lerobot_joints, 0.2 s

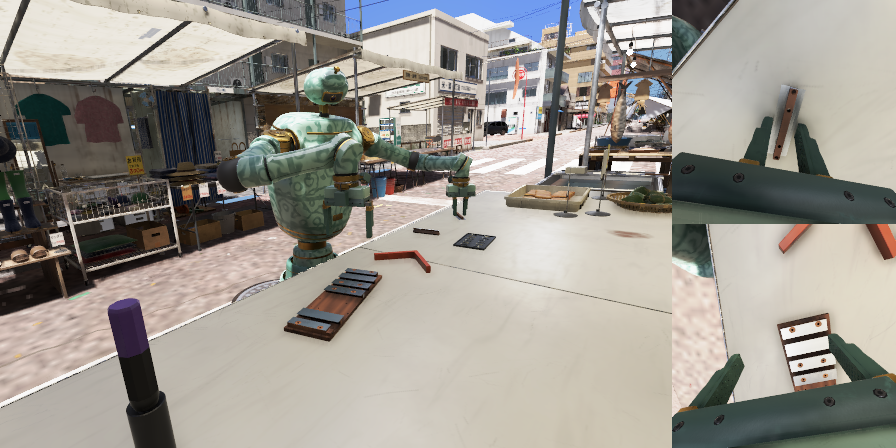R joints 80 63 -62 110 125 -123 161, 486 -331 122, 0 0 -100, 97 26 0, 105. L joints 50 63 -41 98 106 -114 9, 489 416 19, -1 1 -100, 80 60 0, 29. Torso joints 224. Base. Camera 1049 -1011 374, -64 72 -25, 75 65 -5
{"right_j1.pos": 79.6, "right_j2.pos": 62.7, "right_j3.pos": -62.3, "right_j4.pos": 109.7, "right_j5.pos": 125.1, "right_j6.pos": -123.4, "right_j7.pos": 161.4, "right_grip.pos": 96, "left_j1.pos": 50.4, "left_j2.pos": 62.6, "left_j3.pos": -40.8, "left_j4.pos": 97.6, "left_j5.pos": 105.9, "left_j6.pos": -113.7, "left_j7.pos": 9.0, "left_grip.pos": 26, "t1.pos": 223.6, "forward.pos": 0.0, "left.pos": 0.0, "turn_left.pos": 0.0}

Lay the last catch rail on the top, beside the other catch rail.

{"right_j1.pos": 79.6, "right_j2.pos": 62.7, "right_j3.pos": -62.3, "right_j4.pos": 109.7, "right_j5.pos": 125.1, "right_j6.pos": -123.4, "right_j7.pos": 161.4, "right_grip.pos": 96, "left_j1.pos": 49.9, "left_j2.pos": 62.3, "left_j3.pos": -40.7, "left_j4.pos": 97.2, "left_j5.pos": 105.0, "left_j6.pos": -112.9, "left_j7.pos": 8.4, "left_grip.pos": 26, "t1.pos": 223.6, "forward.pos": 0.0, "left.pos": 0.0, "turn_left.pos": 0.0}
